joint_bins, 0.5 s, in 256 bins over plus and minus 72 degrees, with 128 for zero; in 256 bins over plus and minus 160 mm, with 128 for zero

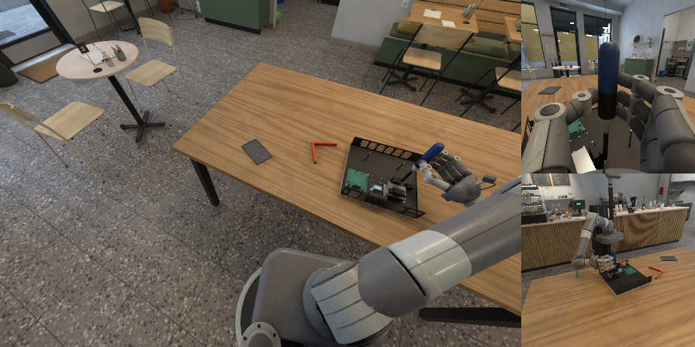R joints 54 64 -7 79 36 138 -104, 583 -346 193, 70 70 12, 71 -70 -4, 26, tips 0 -26 176, 30 21 177, 0 23 177, -30 23 178. Torso joints 690. Base. Head 12 56. Camera 10 171 787, 55 12 -83, 21 -98 0

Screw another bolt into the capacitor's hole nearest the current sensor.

130 128 129 129 126 128 127 18 128 128 128 128 128 128 128 128 128 128 128 128 128 128 128 128 128 128
